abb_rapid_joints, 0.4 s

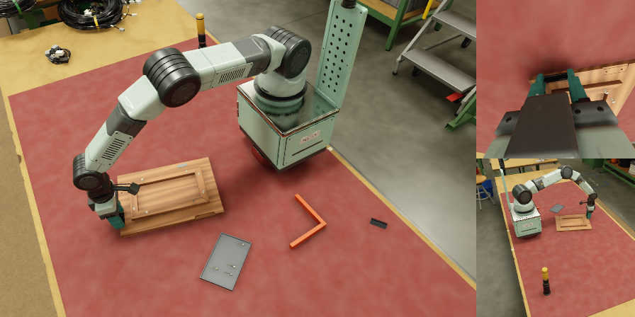R joints -12 71 -18 70 25 47 2, 581 -7 789, -6 1 -100, -27 -96 0, 45. Camera 551 655 1690, -33 -57 -76, -86 51 -1
MoveAbsJ [-11.6,71.1,-17.9,69.6,25.3,47.0,2.4], vmax, fine, tool0;
g_MoveTo 45.3;

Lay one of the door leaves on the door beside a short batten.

MoveAbsJ [-11.6,70.8,-17.6,70.7,25.4,46.2,2.2], vmax, fine, tool0;
g_MoveTo 35.3;
